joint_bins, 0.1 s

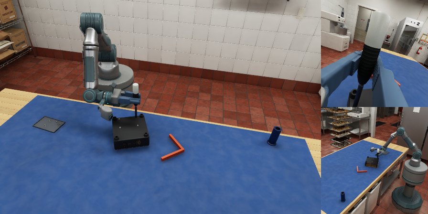R joints -15 39 112 98 85 29, 490 376 196, -10 99 -1, 99 10 0, 26. Torso joints 56. Base. Camera 1429 695 884, -79 -17 -59, -23 97 3

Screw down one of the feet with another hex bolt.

128 127 128 128 128 129 0 128 128 128 128
